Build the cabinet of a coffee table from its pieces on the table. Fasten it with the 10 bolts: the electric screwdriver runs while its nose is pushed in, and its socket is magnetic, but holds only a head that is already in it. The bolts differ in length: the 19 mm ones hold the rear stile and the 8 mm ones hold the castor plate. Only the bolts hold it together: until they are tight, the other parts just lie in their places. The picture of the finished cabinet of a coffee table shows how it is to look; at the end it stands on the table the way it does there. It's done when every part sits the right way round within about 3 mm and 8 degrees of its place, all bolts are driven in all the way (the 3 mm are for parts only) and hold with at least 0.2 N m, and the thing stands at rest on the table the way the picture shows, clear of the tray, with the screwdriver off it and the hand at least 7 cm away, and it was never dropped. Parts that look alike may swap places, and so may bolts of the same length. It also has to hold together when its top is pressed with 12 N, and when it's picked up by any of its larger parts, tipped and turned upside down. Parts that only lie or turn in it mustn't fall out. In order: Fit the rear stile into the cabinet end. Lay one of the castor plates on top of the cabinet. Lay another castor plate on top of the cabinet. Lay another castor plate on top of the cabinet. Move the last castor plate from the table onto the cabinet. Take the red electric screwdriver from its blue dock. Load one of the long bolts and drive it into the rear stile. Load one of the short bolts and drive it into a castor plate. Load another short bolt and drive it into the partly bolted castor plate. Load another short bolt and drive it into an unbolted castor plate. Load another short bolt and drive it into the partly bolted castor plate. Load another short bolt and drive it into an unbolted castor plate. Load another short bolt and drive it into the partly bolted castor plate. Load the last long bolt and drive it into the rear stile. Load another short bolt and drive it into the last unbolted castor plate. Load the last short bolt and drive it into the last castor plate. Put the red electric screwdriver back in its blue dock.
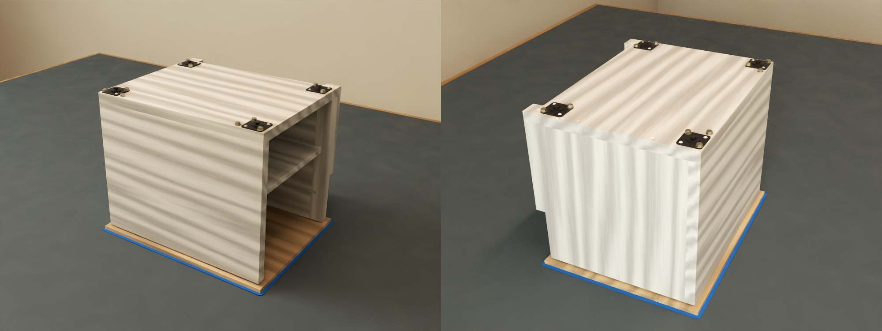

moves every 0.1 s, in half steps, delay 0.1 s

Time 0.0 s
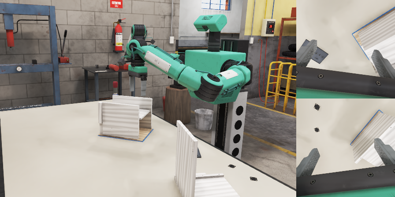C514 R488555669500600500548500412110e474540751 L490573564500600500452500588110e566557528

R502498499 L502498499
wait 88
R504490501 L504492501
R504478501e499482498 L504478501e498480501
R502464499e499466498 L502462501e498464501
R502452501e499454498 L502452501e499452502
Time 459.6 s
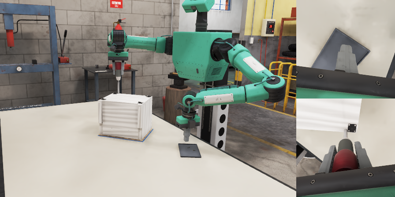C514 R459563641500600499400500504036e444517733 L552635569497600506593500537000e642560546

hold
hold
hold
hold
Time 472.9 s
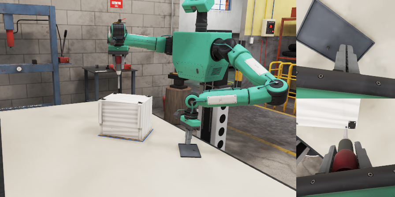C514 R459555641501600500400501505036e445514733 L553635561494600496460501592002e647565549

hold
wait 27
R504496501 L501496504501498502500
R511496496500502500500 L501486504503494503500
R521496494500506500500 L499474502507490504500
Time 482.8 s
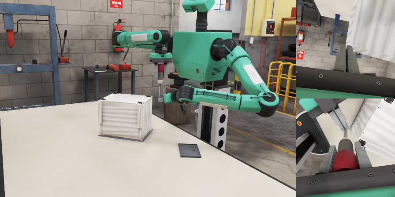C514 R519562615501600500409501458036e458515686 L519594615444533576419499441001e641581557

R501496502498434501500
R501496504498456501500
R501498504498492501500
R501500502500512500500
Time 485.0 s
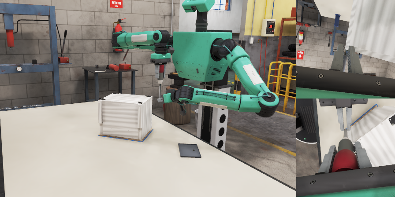C514 R519562615500600500427500432036e458516686 L519594615444534576419500441010e641581557

R501492504 L504498499
R501486504 L506498494
R494478506 L511500488495502504500
R484472509500504500500 L517502480490506507500
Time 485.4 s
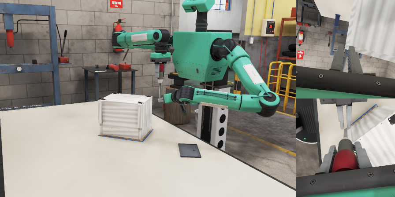C514 R519560615500600500427500432036e458514686 L521594614444534576419498442010e643580556

R471468515500508500500 L522504475480512517500
R458464519500510500500 L524510470470520524500
R441466524500512500500 L525514467460530533500
R425474529500514500500e474488558 L525520472452538540500
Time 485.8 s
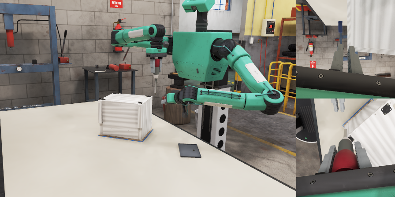C514 R512554618500600500423500436036e456512691 L525596608448540576415478453010e646578556

R416484532500516500500 L523522472447544546500
R414490535500518500500 L525522472445548546500
R413494537500518500500 L525522472445552546500
R410494534500518500500 L524522470448554547500
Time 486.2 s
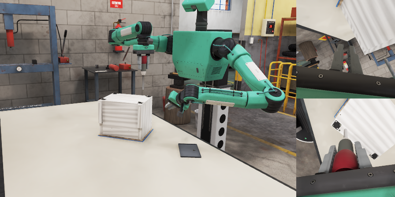C514 R491552625501600500415501447036e449511708 L531601600459556572423436505010e646575555

R410496534500518500500 L522522468451558546500
R411496536500518500500 L524522470455560543500
R413496537501516502500 L525520472456564541500
R415496536501516502500 L527522471458566540500
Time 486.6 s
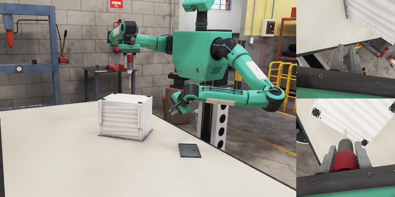C514 R471552632501600500409501459036e446513720 L536606593470568567461428557010e645573554

R425500534500516500500 L527522471462568539500
R437508528500512500500 L527522471464570538500
R454512520500508500500 L526522469466574538500
R473514515500506500500 L526522469469576535500
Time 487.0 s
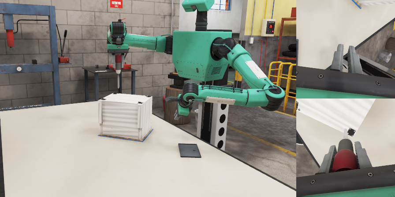C514 R458553637501600500406501467036e445514727 L541611587481578560510441580010e645572553

R486512509 L526522469472576532500
R495510504 L525520467475578528500
R501504502 L525518467477580528500
L525518467479582527500
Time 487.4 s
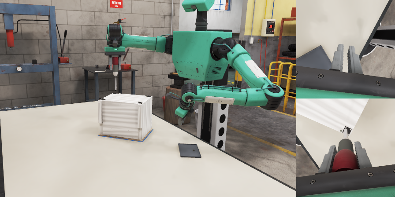C514 R455556638501600500405501469036e445516730 L546616580494586551565465567010e643571552

L526518469482582524500
L525518472486584521500
L524518470489584518500
L524518470492584515500
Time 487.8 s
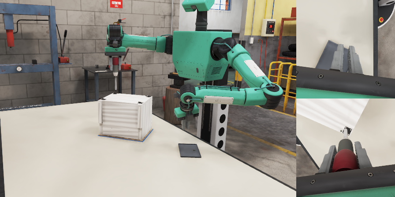C514 R455556638501600500405501469036e445516730 L551620573507592540597485518010e641570550

L524518468494586514500
L525518467495588512500
L527520467499588509500
L525518465502588506500
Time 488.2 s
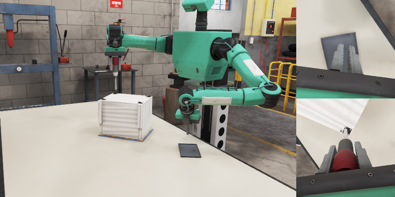C514 R455556638501600500405501469036e445516730 L558625565522594526586494449010e638568549

L524518468505584503500
L522516468506580500500
L521520473506570500500
L516524478506556498500
